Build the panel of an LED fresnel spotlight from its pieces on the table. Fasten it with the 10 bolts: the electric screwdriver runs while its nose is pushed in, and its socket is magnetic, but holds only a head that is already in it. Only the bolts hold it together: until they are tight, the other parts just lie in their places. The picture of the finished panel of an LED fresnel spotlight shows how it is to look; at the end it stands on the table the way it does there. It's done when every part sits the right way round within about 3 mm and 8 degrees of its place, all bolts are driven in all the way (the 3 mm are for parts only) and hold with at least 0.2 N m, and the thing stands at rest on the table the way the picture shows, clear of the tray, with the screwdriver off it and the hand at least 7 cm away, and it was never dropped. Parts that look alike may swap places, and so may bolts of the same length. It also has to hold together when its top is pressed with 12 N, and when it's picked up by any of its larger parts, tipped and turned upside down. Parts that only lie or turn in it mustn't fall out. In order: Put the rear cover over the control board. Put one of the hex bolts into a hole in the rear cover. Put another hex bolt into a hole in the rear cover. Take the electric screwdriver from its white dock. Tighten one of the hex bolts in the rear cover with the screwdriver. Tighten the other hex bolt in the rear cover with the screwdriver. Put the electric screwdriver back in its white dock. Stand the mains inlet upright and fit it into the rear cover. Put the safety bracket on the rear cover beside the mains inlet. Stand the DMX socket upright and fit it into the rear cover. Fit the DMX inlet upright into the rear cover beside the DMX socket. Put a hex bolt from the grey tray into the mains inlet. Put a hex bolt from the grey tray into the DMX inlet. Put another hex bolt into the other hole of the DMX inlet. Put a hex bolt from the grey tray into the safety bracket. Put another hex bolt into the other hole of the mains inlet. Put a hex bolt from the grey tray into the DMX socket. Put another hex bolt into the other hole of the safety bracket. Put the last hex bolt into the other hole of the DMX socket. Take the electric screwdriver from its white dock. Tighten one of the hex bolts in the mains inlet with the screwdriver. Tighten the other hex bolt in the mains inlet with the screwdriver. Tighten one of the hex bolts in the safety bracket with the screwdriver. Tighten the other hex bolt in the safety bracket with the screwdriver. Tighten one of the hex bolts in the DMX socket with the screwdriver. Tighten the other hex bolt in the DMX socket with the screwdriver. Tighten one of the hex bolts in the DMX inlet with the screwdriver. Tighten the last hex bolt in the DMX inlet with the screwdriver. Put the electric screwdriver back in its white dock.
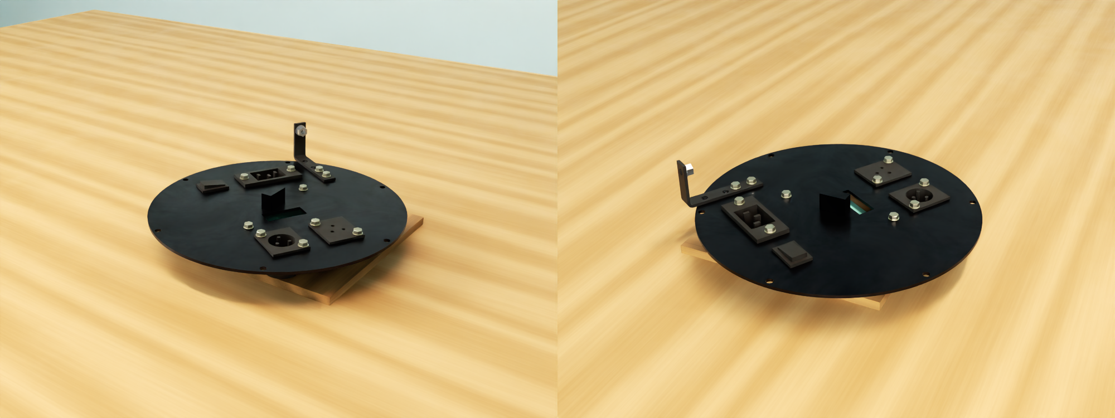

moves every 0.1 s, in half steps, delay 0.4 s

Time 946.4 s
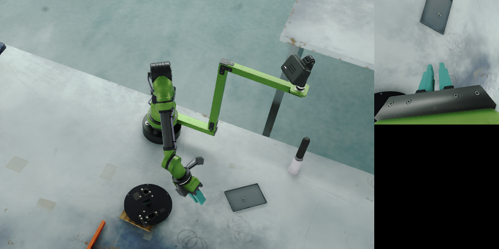C548 R552883495551585488568452445016e507783558

R583528540493448534500
R581534540496448533503
R574538537497452529500e568538479
R561540532499460525500e552542475
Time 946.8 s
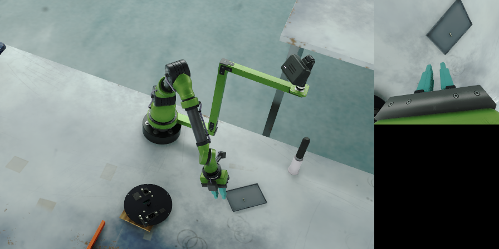C548 R571885502531595492593468481020e522783560

R543538523500472517500e534538472
R522534510499486508495e514528473
R507526503
hold
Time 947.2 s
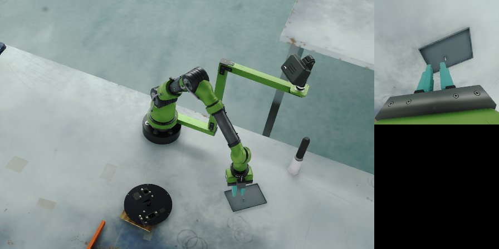C548 R587891510511599496598489514020e538790557

R500504500501500498505
R498500499
hold
hold
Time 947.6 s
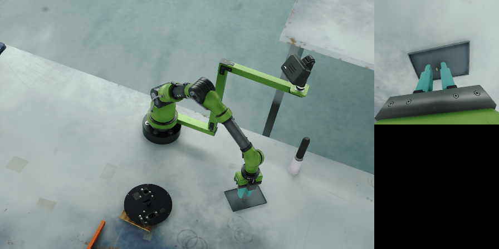C548 R594899514501600497595500531023e542796552

hold
hold
hold
hold
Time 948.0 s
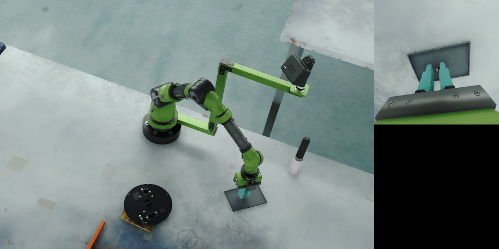C548 R594900514502600497595499531018e542796551

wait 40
R500500500500500500495
R500504500499502502500
R500508500499506502500
R498510499500506500500
R498508499502506501497
R500508500
R500510500
R500512500
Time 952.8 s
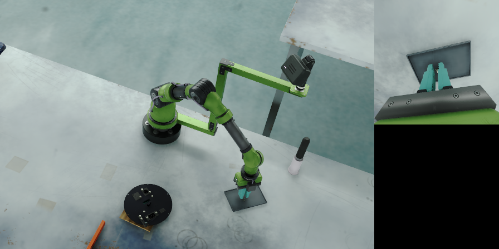C548 R594901514501600497596500528013e543796551

R500510500
R500506500
R500502500498500499497
hold
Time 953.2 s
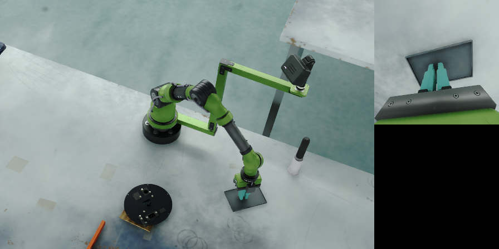C548 R594903514500600497596500527010e543797551

R500502500500500500500
R500502500500500500497
hold
hold
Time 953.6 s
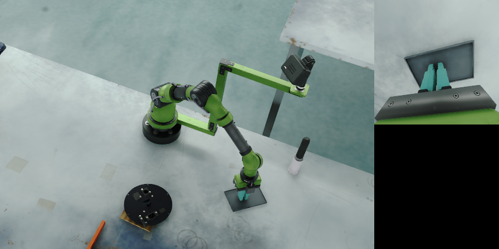C548 R594904514501600497596500527008e544798550

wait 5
Re507500505
hold
hold
R500502500502500501505
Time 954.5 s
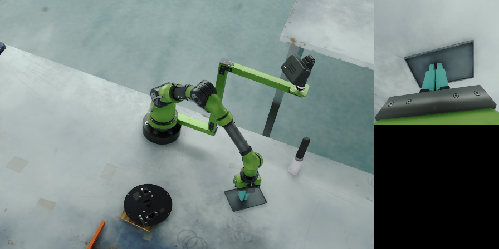C548 R594904514501600497596500526006e544798551

hold
R500502500500500500500
hold
hold
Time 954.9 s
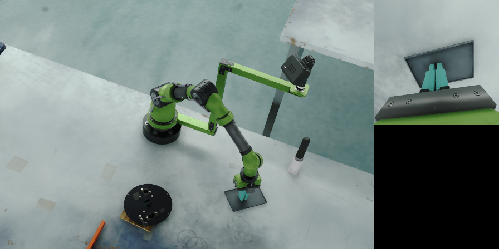C548 R594904514501600497596500527006e544798551

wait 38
R500492500
R500478500e485492499
R489462496500508496500
R470454489498520489500
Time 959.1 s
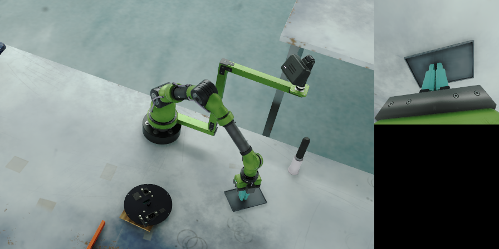C548 R594904514500600497596500527006e545798551

R449448483498530482500
R432444481498540478500
R422446479497546473500
R415456476498550471500
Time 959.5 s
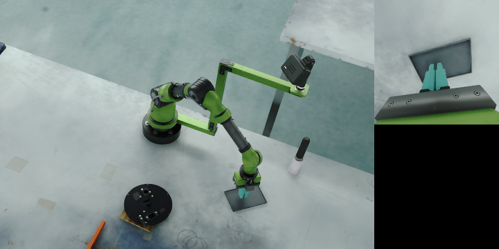C548 R593898513503600496597498522006e541796552

R411466476501552468500
R407476479505552465500
R405482481507552464500
R404488482512550464500
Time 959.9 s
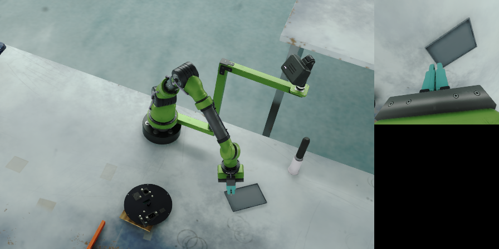C548 R578886509519598491598480492006e527785559

R405492485514550463500
R404496489515550461500
R403498491518548460500
R403496491520544458500
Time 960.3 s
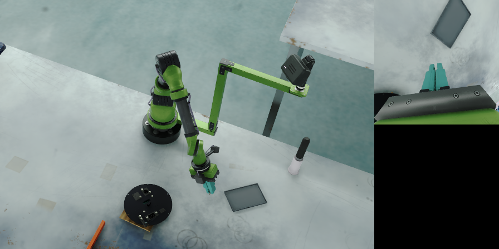C548 R558881504538591483580458456006e511779566

R404496493525542458500
R403498497525542458500
R403502501527540457500
R406504505530536456500
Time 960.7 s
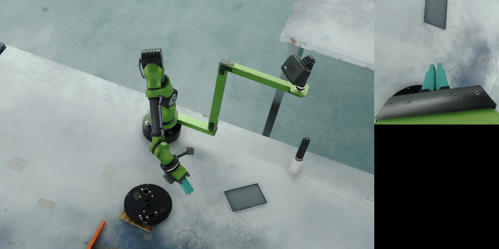C548 R539881502554581477549448430006e498779569

R408508505532532456500
R409512508534530455500
R413518509534528455500
R417524511534526457500
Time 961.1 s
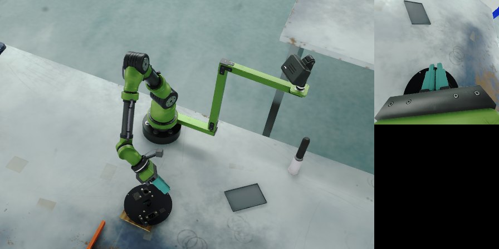C548 R516880502572563471503456410006e484783568

R433526508526520465500
R455528506517512477500
R477530504511506489500
R492530503
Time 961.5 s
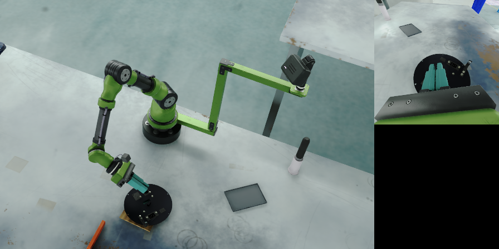C548 R496883503583545467472484405006e468793565

R499522502
R500510500
hold
hold
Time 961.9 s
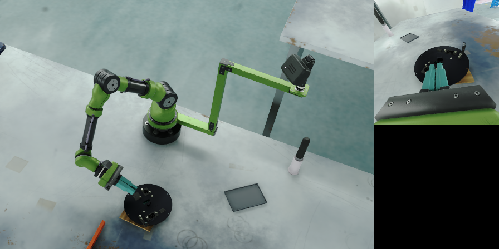C548 R488889505587536465463500407006e458803563

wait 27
R502500501501500503500
R502500501500500504500
hold
hold
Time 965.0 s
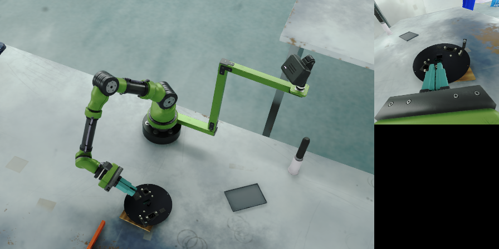C548 R488891505586536465463500407006e457805563

hold
hold
hold
hold
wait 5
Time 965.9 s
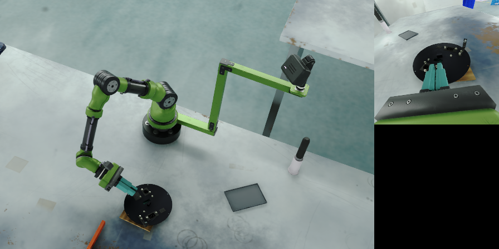C548 R488891505586538465463499407006e458804563

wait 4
R500504500
R500506500
R500506500
R500506500
R500506500
R500506500
hold
R500498500
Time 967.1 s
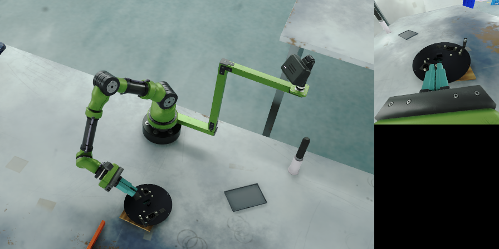C548 R488892505586538465463499407006e457805562

hold
hold
hold
hold
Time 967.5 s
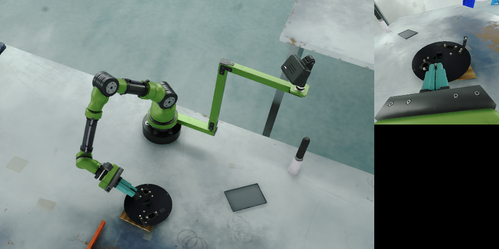C548 R488893505586538465463499407006e457805562

hold
hold
hold
hold
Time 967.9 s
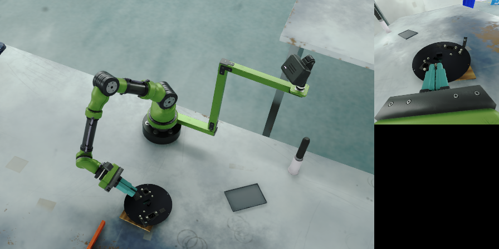C548 R488892505586538465463499407006e457805562

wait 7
R501500498
hold
R503502499
hold
hold
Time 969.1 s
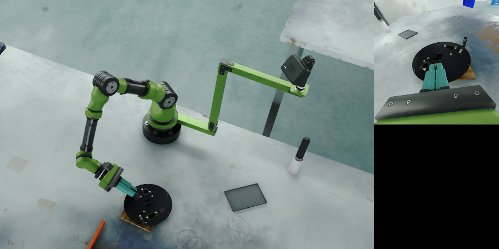C548 R488892505586538465463499407006e457805562

R502500501
hold
R501500503
hold
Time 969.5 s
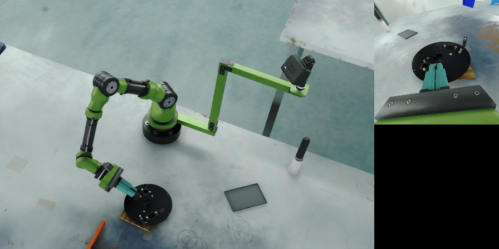C548 R488893505586538465463499407006e457805562

hold
R498500499
hold
hold
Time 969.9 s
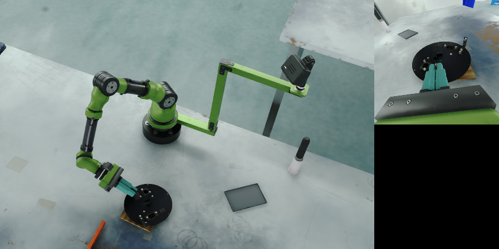C548 R488893505586538465463499407006e457805562

hold
R499500497
hold
R501500498
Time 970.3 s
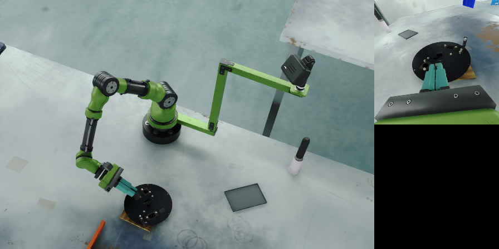C548 R488893505586538465463499407006e457805562

R502500501
hold
hold
hold
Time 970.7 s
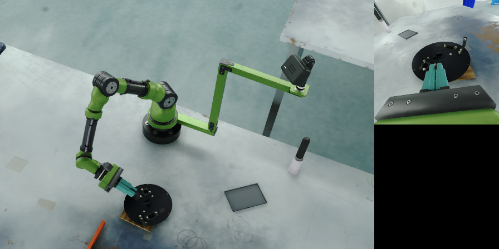C548 R488893505586538466463500407006e457805562

hold
hold
Re512498485
hold
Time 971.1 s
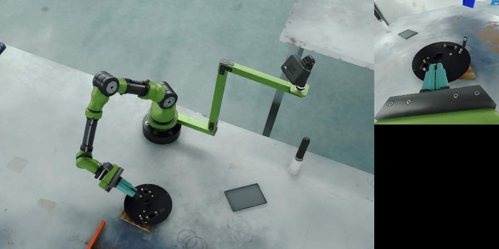C548 R488893505586538465463499407006e457805562

hold
hold
hold
hold
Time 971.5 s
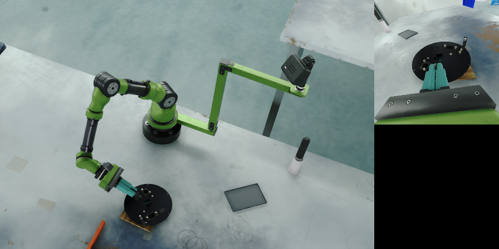C548 R488893505586538465463499407006e458805561

hold
hold
hold
hold
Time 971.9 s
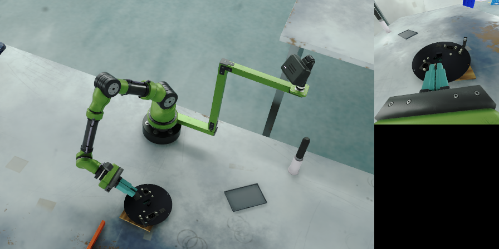C548 R488893505586538465463499407006e459805560

hold
hold
R500502500
R500504500
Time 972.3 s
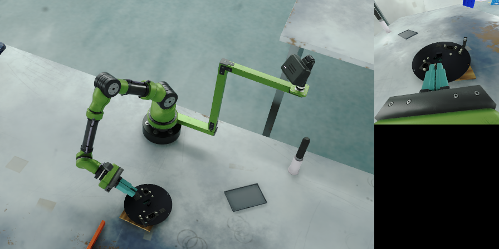C548 R488893505586538465463499407006e459805560

R500504500
R500504500
hold
hold
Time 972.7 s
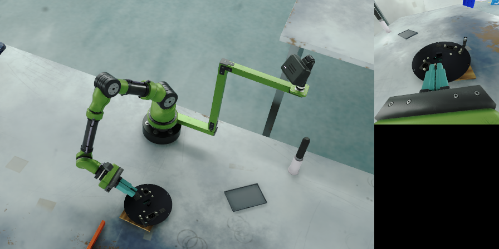C548 R488893505586538465463499407006e459805560

hold
hold
hold
hold
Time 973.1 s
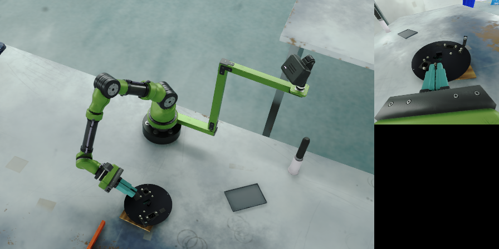C548 R488893505586538465463499407006e459805560

hold
hold
hold
hold
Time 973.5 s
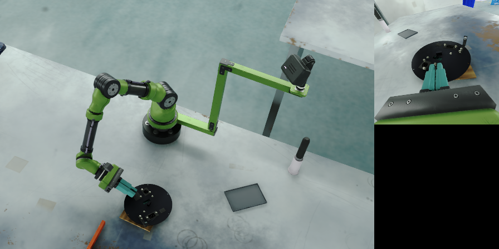C548 R488894505586538465463499407006e459805560

hold
hold
hold
hold
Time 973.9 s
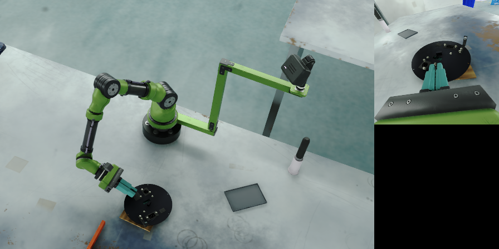C548 R488894505586538465463499407006e459805560

hold
R500500500500500500514
R500500500500500500506
hold
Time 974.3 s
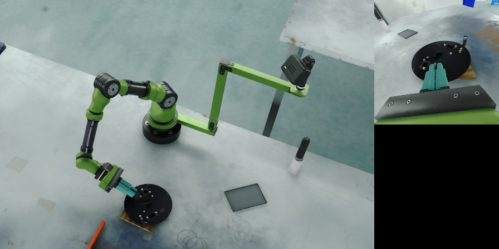C548 R488893505586538465463499407006e459805560

hold
hold
hold
hold
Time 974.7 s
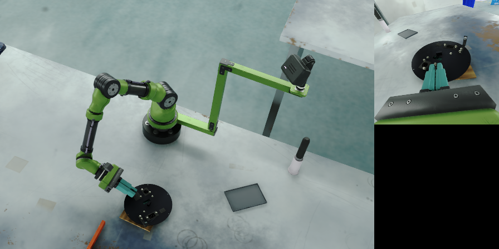C548 R488893505586538465463499407006e459805560

hold
hold
hold
hold
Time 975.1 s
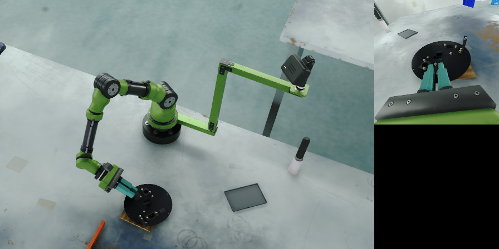C548 R488893505586538465463499407012e459805560

hold
hold
hold
hold
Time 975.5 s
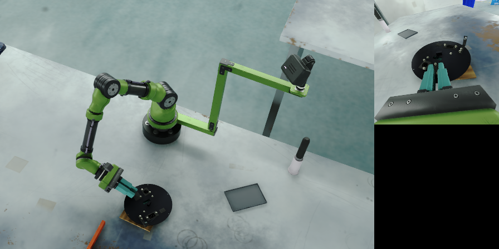C548 R488893505586538465463499407012e459805560

hold
hold
hold
hold
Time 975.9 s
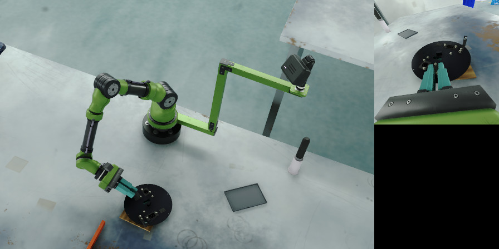C548 R488893505586538465463499407012e459805560

hold
hold
hold
hold
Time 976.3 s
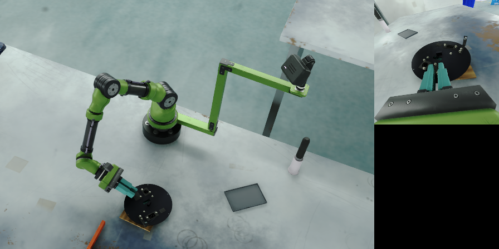C548 R488893505586538465463499407012e459805560

hold
hold
hold
hold
